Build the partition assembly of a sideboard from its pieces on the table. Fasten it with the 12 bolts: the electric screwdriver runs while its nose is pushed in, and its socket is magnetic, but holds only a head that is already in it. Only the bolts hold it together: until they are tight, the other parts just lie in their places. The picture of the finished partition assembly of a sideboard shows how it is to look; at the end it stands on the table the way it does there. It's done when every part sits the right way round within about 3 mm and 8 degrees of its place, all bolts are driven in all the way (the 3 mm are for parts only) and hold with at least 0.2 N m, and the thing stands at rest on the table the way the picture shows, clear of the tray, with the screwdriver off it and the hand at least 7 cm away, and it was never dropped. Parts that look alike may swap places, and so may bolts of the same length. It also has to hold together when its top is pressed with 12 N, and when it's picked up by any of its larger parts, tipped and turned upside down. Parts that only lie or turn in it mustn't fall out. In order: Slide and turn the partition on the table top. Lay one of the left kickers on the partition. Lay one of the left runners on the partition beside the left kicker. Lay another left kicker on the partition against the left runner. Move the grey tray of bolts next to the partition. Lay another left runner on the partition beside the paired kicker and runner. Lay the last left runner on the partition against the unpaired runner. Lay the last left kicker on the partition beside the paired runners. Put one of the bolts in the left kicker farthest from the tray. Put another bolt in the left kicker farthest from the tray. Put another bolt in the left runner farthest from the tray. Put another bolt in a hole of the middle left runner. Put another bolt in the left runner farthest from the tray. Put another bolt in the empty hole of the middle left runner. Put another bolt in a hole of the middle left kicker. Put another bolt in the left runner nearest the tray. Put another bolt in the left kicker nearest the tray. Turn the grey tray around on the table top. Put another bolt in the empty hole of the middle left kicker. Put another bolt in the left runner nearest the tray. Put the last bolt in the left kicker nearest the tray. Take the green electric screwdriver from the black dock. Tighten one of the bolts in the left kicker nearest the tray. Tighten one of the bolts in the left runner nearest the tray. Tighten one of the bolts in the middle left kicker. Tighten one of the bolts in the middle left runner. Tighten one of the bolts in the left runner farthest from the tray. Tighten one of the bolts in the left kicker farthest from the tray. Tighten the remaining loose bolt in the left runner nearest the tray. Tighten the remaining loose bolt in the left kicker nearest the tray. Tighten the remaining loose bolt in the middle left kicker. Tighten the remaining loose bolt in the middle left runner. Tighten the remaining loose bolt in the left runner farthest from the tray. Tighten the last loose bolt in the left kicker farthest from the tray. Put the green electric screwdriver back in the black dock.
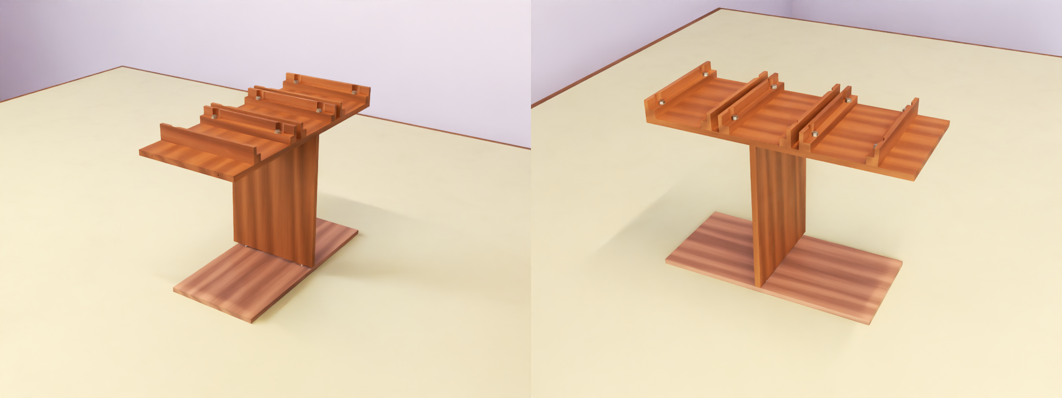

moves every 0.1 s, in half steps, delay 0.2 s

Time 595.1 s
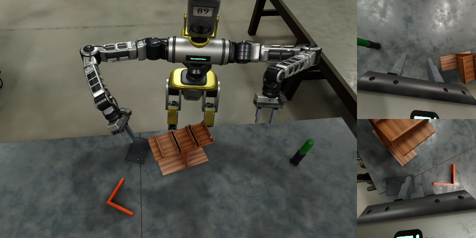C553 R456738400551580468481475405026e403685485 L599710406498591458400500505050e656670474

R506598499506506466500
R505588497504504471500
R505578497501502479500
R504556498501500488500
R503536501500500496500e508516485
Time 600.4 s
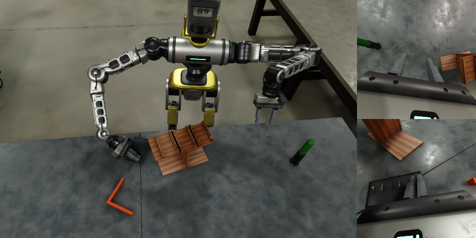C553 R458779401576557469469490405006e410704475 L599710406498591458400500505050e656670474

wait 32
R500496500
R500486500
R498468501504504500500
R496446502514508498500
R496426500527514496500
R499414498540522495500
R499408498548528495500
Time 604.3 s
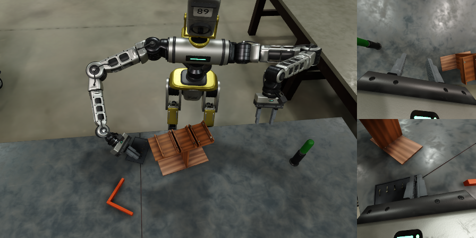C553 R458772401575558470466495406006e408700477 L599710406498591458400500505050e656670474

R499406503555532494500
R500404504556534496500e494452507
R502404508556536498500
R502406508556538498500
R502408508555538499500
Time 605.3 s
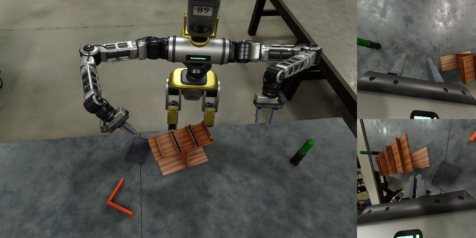C553 R459723403565576489425561475006e406678479 L599710406498591458400500505050e656669474

R591494519548546508500
R596500521546546509500
R596502521547546511500e541456450
R593500520545548512500
R593500519543548515500
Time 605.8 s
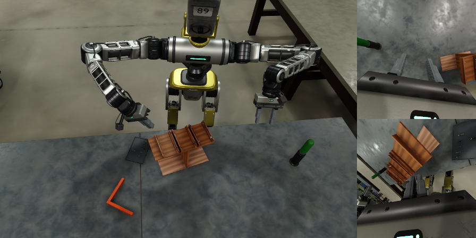C553 R480718407556583501423552536006e412669469 L599710406498591458400500505050e656670474

R591502519543548515500
R588506518541550516500
R577514515536546516500
R559524512529538515500e563472464
R540534510522526510500
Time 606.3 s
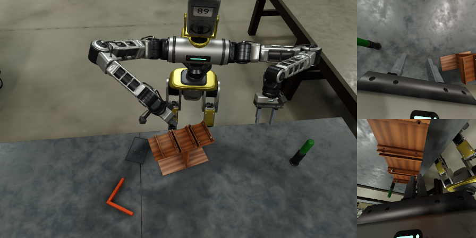C553 R506719413547587512445518582006e428656454 L599710406498591458400500505050e656670474

R520538506511516506500
R506536504505508502500
R501526502
R500516500500500500500
hold
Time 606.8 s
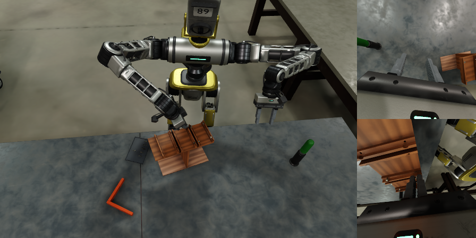C553 R515728415543589518464499593006e438654447 L599710406498591458400500505050e656670474

hold
hold
hold
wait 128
R501502497
R502506495
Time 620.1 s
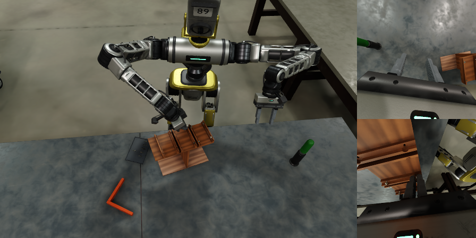C553 R515730415543589518464499593006e438655446 L599710406498591458400500505050e656670474

R503506496
R502504499
R500504500
R500504500
R500504500
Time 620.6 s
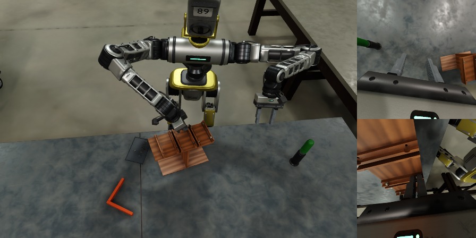C553 R516731414543589518464499593006e439655446 L599710406498591458400500505050e656670474

hold
hold
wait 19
R499502498
R499504498
hold
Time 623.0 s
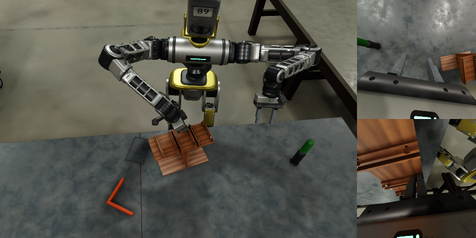C553 R516732414543589518464499593006e439656446 L599710406498591458400500505050e656670474

hold
R497500499500502500515
R497500499500502500507
R500500500
hold
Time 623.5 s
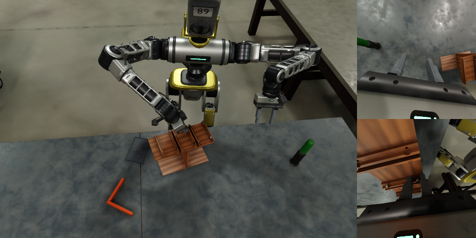C553 R515732414543589518465498594021e439656446 L599710406498591458400500505050e656670474

hold
R501494502
R498484501500498500500
R496470502
R488462499492492497500
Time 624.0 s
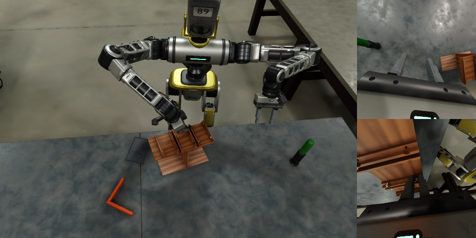C553 R515731414543589518465498594013e439656446 L599710406498591458400500505050e656670474

R473462499485482492500
R453470498476470487500
R432480496466456483500
R418488494456448481500
R409496494451444481500
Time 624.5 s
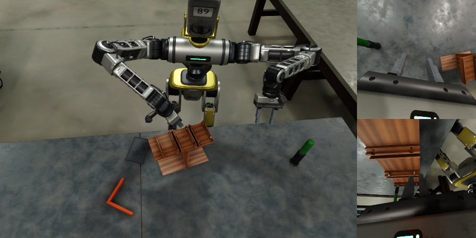C553 R507722414547588513449515585013e431655452 L599710406498591458400500505050e656670474

R410500496448442482513
R411502499446444483500
R421514501445446486500
R434530500444448489500
R447550496443448491500e476540549
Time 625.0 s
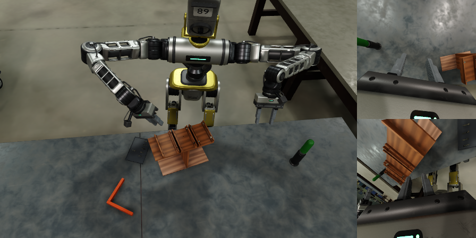C553 R483721413558581499423555532026e411669470 L599710406498591458400500505050e656670474

R462568494439448493500 Le500496500
R471580496438450496500
R475590498437452497500
R475592498436454499500
R475584498436458501500
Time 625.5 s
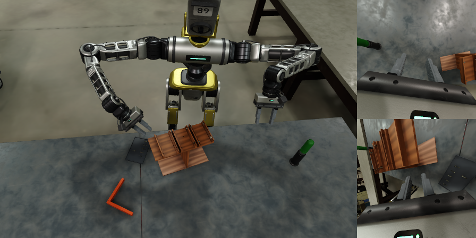C553 R472739412567573486429558461026e404680483 L599710406498591458400500505050e656669474

R477580498437460503500
R477580498440464504500
R476578496444468504500
R477572498453474504500
R482564500467480504500
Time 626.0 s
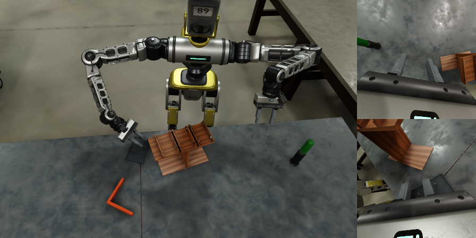C553 R465762412574562474452520414026e404690485 L599710406498591458400500505050e656670474

R488546499481490502500
R495528498492496502500
R497512499
hold
hold
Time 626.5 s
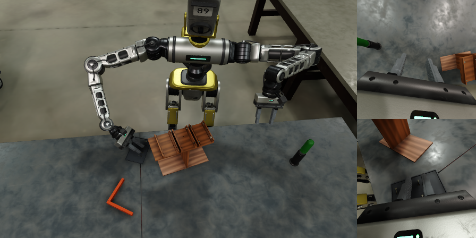C553 R461775412576557470463500407026e405698483 L599710406498591458400500505050e656670474

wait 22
R500504500500500500487
R500508500500498500500
R499512498500496500500
R499518498500496500500
R500518500500496500500
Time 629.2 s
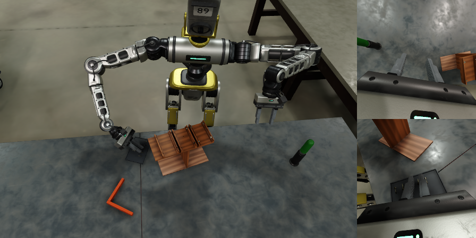C553 R461776412576557471464500407013e406698482 L599710406498591458400500505050e656670474

R500516500
R499512498
R497508499
hold
R498504501
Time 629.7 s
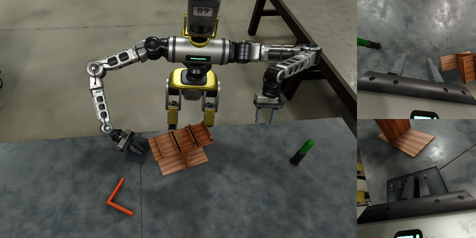C553 R461780411577557473466500406013e407701480 L599710406498591458400500505050e656670474

R498504501500500500487
hold
hold
hold
hold
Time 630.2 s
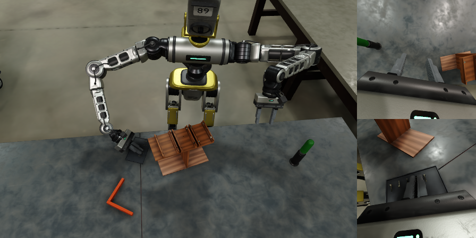C553 R461780411578557472467500406006e407701480 L599710406498591458400500505050e656670474

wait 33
R501498502
R499486503501500502500
R500464500498500505500
R500442500496498511500
R500424500495496518500
R498412501494496525500
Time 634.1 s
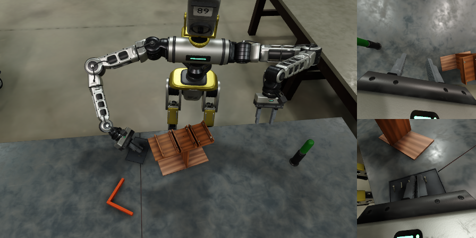C553 R461775412576559472467498406006e406699481 L599710406498591458400500505050e656670474

R496406500490494531500
R493404499489494534500
R493404499492494535500
R491406500493492536500
R493406499494490538500
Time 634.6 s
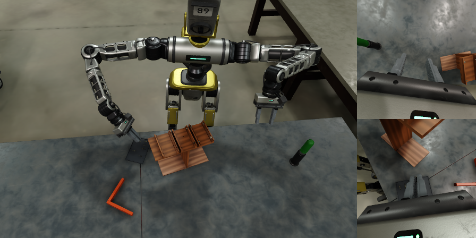C553 R460750412559575470474482405006e402688492 L599710406498591458400500505050e656670474

R495404498495490536500
R504412494495490536500e507470468
R517428490497490537500
R538452482499490536500e523456425
R561476474499490536500
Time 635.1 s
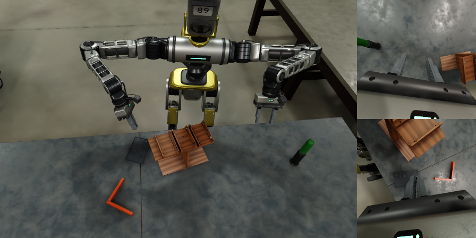C553 R459724411532589469491470405006e402682490 L599710406498591458400500505050e656669474

R576490469499488536500
R586498467501488535500
R589502467504488536500e591448387
R589504469504488536500
R589504469504488536500
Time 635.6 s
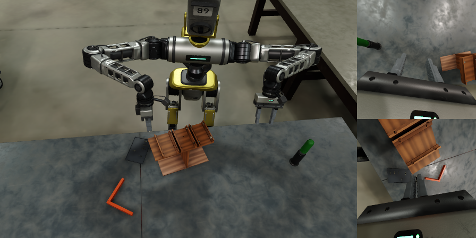C553 R478720403504596471511471405006e415669464 L599710406498591458400500505050e656669474

R591504468505488535500
R588504470507488534500
R582506473509488533500
R570512476507488530500
R553522482507490523500
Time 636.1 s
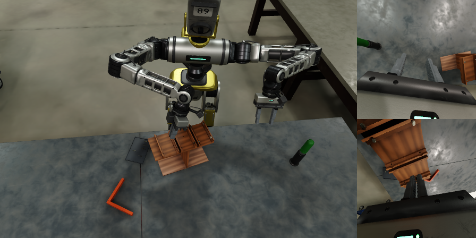C553 R502721394474593476529484406006e447660439 L599710406498591458400500505050e656670474

R532528487505494515500
R514534491502496510500
R504532494
R501524497
R500512500
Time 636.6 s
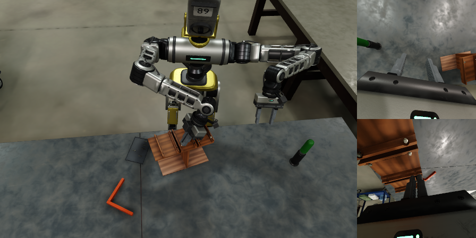C553 R512728390459589478537494407006e470663432 L599710406498591458400500505050e656670474

hold
hold
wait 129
R498502501
R498504501
R499506503
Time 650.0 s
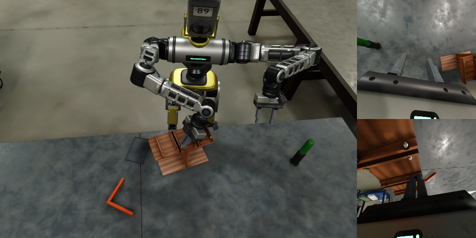C553 R512730390460589478537494407006e470665432 L599710406498591458400500505050e656670474

R501506502
R500506500
R500504500
R500504500
R501504502
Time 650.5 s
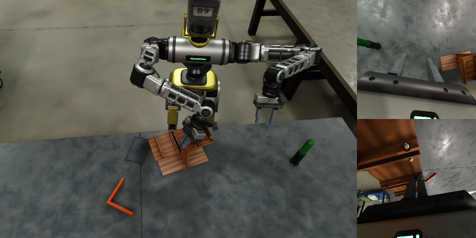C553 R512731390460589478537494407006e470666431 L599710406498591458400500505050e656670474

R501504502
R500504500
R500502500
hold
hold
